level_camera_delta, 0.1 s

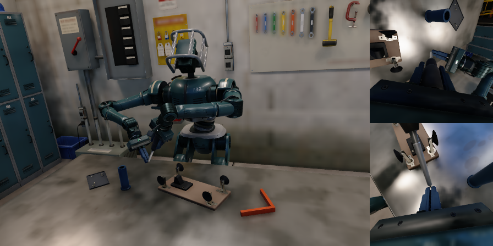R -249 592 1219, 39 80 -46, -77 0 -64, 2. L -178 469 1134, -40 80 45, -55 -60 58, 36. Base. Camera 677, -3 32 95, 100 10 0

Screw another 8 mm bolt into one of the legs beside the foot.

R500500500500500500498 L499500500500500500464
